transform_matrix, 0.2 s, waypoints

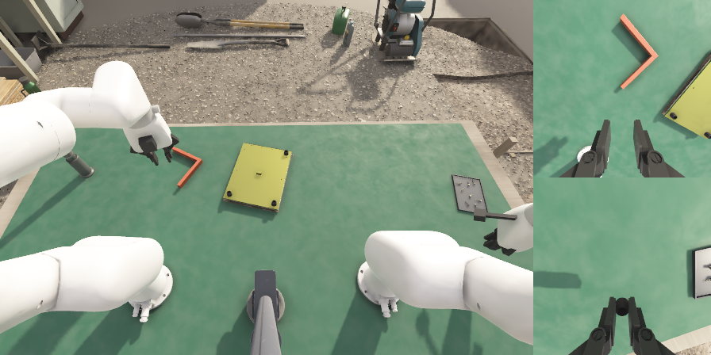R 149 -655 80, 0 0 -100, 88 -48 0, 16. L 379 298 200, 0 -1 -100, 28 -96 1, 30. Camera -90 -1 795, 55 -1 -84, -2 -100 0
right matrix: 0.477 0.879 0.001 0.149 0.879 -0.477 -0.001 -0.655 0.000 0.002 -1.000 0.080; gripper: 0.016
left matrix: 0.961 0.275 0.004 0.379 0.275 -0.961 -0.005 0.298 0.003 0.006 -1.000 0.200; gripper: 0.030

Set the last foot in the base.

right matrix: 0.477 0.879 0.000 0.175 0.879 -0.477 0.004 -0.612 0.003 -0.001 -1.000 0.083; gripper: 0.000
left matrix: 0.961 0.276 0.003 0.379 0.276 -0.961 -0.004 0.299 0.002 0.005 -1.000 0.200
